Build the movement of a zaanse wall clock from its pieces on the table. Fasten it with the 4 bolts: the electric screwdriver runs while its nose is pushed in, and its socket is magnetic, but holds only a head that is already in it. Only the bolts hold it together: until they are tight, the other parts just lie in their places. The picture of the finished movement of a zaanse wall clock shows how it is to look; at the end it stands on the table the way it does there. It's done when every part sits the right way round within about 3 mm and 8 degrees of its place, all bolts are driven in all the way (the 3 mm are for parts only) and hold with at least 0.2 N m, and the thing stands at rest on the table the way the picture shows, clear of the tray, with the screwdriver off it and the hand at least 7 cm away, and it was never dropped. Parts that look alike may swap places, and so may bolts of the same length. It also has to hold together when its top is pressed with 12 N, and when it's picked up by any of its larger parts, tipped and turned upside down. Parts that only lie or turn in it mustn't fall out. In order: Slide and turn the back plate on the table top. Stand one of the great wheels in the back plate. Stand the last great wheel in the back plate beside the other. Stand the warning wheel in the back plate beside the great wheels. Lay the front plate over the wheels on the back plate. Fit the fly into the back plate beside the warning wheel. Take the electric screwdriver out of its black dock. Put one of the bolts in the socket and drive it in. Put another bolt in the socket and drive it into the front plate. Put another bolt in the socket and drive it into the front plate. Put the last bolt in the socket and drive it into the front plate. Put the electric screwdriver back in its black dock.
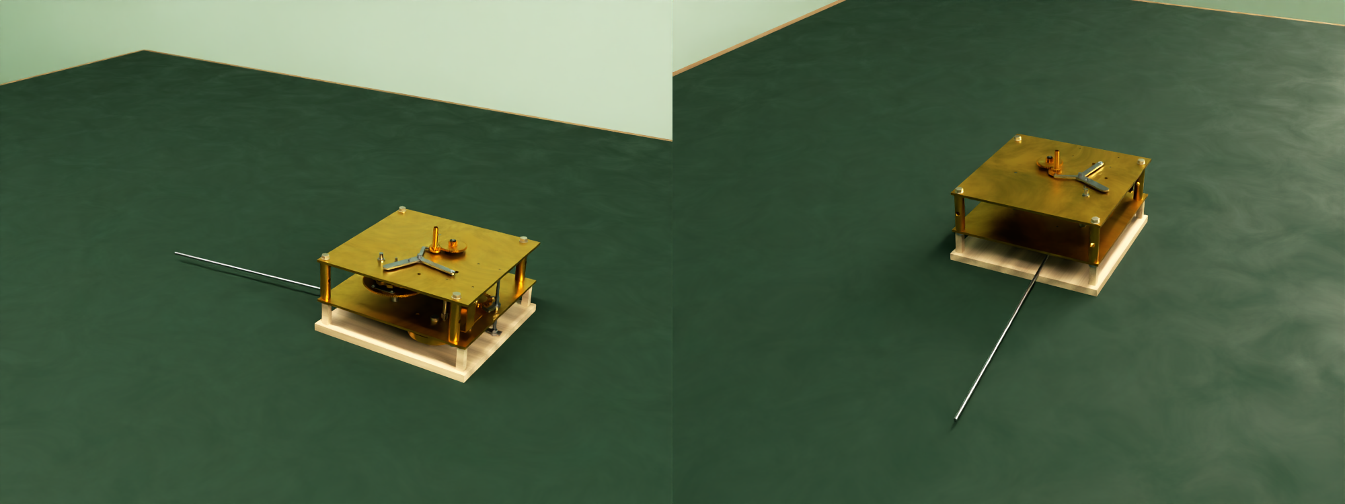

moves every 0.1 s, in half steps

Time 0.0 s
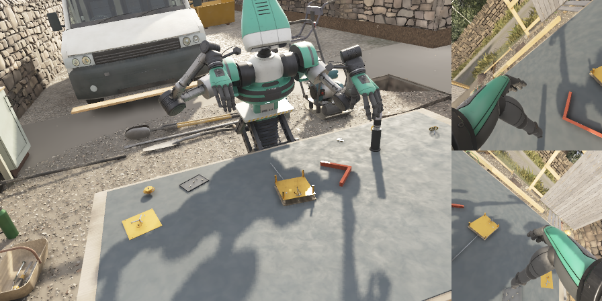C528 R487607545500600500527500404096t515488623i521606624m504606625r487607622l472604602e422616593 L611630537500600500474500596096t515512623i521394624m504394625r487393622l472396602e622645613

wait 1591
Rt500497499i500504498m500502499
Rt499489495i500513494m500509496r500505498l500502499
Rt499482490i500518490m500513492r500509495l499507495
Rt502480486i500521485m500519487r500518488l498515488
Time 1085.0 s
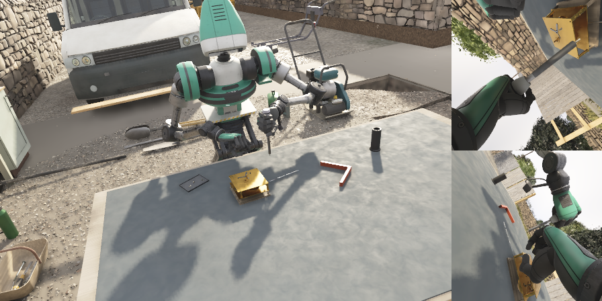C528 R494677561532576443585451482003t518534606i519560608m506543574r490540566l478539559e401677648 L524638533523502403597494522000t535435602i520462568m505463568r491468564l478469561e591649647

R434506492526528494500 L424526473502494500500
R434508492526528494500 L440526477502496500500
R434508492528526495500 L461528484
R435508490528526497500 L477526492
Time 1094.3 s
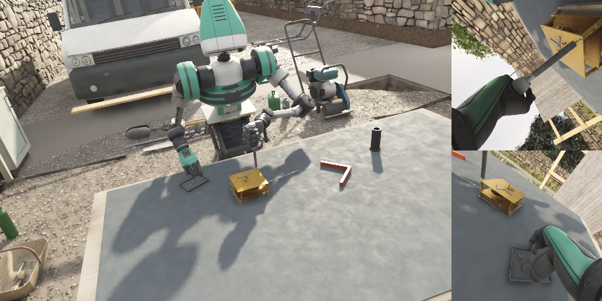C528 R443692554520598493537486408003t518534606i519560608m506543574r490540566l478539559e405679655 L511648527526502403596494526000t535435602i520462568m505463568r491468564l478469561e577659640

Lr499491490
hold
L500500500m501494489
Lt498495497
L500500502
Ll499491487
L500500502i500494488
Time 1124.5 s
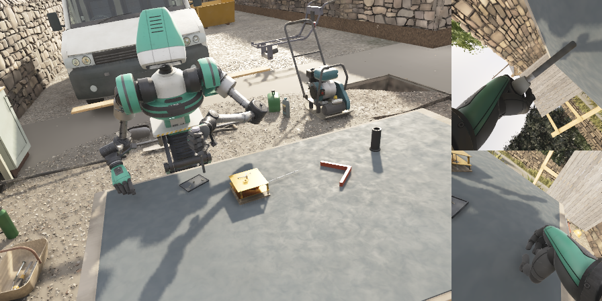C528 R372692534520598493537486408003t518534606i519560608m506543574r490540566l478539559e333679634 L463637513541503409591493541000t535435602i520462568m506463568r491468564l478469561e515654628

L599490523500478500500
L600490521500478500500
L600490521500478500500m499494489r498491490
L604492522500478500500
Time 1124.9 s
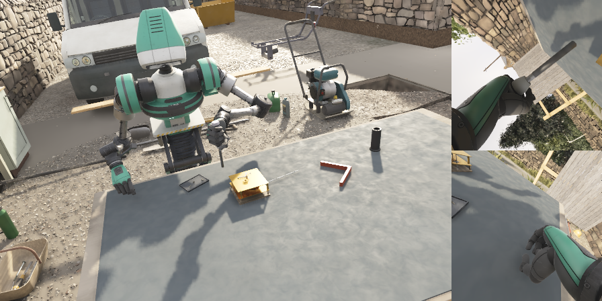C528 R372692534520598493537486408003t518534606i519560608m506543574r490540566l478539559e333679634 L484636518554502416584494554000t535435602i520462568m505463568r491468564l478469561e523651637

L601492524502478500500
L602490522502478500500
L600488521500478500500
L599490523500478500500i502494488
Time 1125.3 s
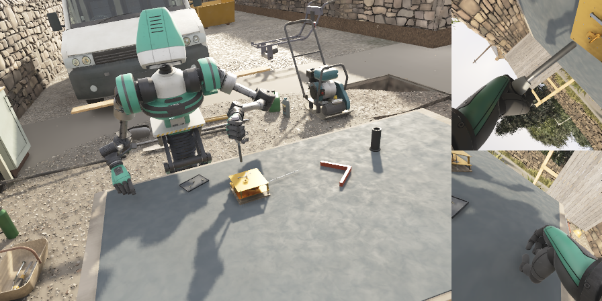C528 R372692534520598493537486408003t518534606i519560608m506543574r490540566l478539559e333679634 L505634523566502425575494565000t535435602i520462568m505463568r491468564l478469561e528647647

L599490525500478500500r499490491l499489487
L601490526500478500500
L601490526502478500500i501494488m500494489
L597490525502478500500t498495497
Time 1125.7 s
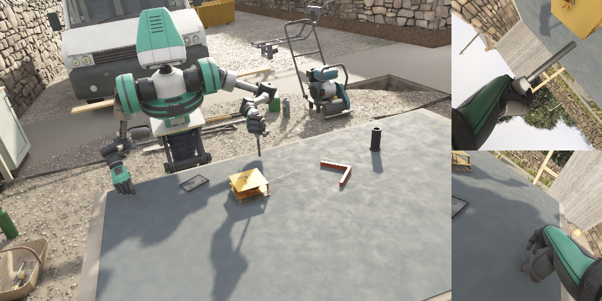C528 R372692534520598493537486408003t518534606i519560608m506543574r490540566l478539559e333679634 L526632528576502435565493576000t535435602i520462568m505463568r491468564l478469561e532641655

L583488521500482500500
L570490518500486500500
L550492513500490502500
L533496508501492502500
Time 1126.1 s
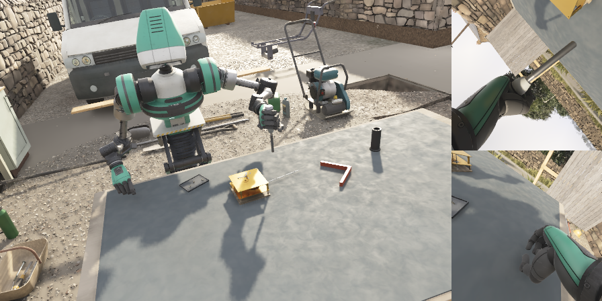C528 R372692534520598493537486408003t518534606i519560608m506543574r490540566l478539559e333679634 L539631532581502442558494581000t535435602i520462568m505463568r491468564l478469561e534636660

L516498504
L506498501500498500500
hold
Lm501494489
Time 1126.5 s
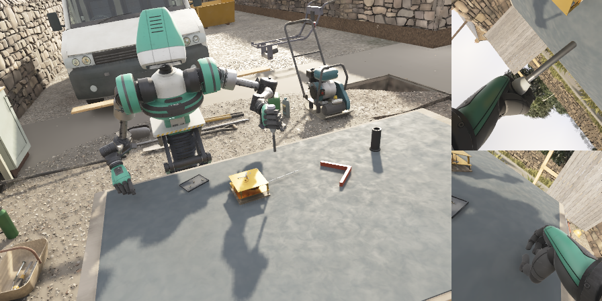C528 R372692534520598493537486408003t518534606i519560608m506543574r490540566l478539559e333679634 L541631532582502443557494582000t535435602i520462568m506463568r491468564l478469561e534636660

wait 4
Lm500494489
hold
Lt499495497
hold
hold
hold
R502500500500498500500 Li500494488m499494489
R506500501500494500500
R510498502500486502500
R516496504500480502500 Li501494488
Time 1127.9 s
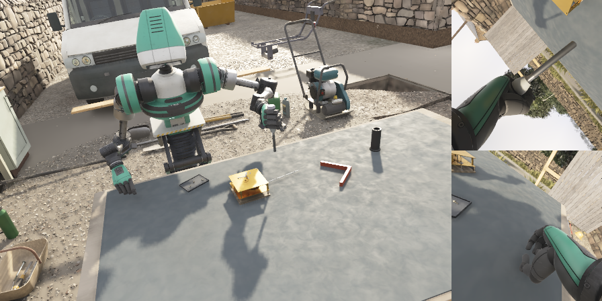C528 R373691534520598494542486410003t518534606i519560608m506543574r490540566l478539559e332678633 L541631532582502443557494582000t535435602i520462568m505463568r491468564l478469561e534636660

R522496503500472502500
R528496505499466504500 Ll499489486
R532494504499462504500
R534494504499462504500 Lm500494489r500490491
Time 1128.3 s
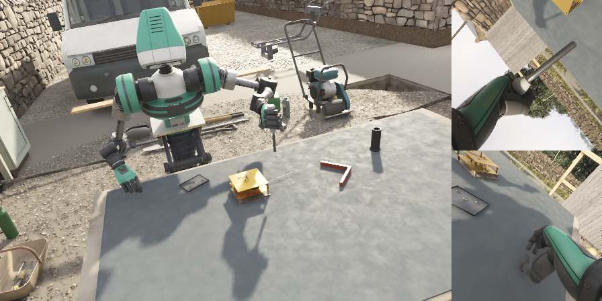C528 R379691535518598498561487422003t518534606i519560608m506543574r490540566l478539559e328677627 L541631532582502443557494582000t535435602i520462568m505463568r491468564l478469561e534636660

R532494504499460504500
R532496504501460504500
R533496506501460504500
R533494506500460502500
